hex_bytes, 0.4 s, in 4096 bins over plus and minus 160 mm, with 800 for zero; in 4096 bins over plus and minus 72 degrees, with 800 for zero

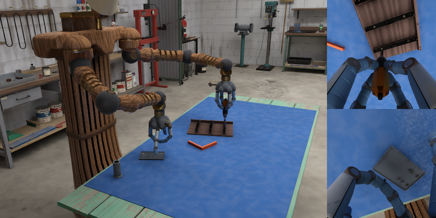R -41 788 1630, 1 100 1, -98 0 21, 0, tips 0 -7 162, 129 0 170, 0 8 162, -129 0 170. L 393 670 1912, 1 100 -3, -26 4 97, 25, tips 0 21 179, 22 0 178, 0 -24 179, -21 0 178. Base. Camera 866, -1 33 94, 100 3 0

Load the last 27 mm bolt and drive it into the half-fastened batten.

82F7C36F27DC74AB73FFF800800800800800800800800800800800800800800800800800800F36800800800800800800800800800800800800800800800
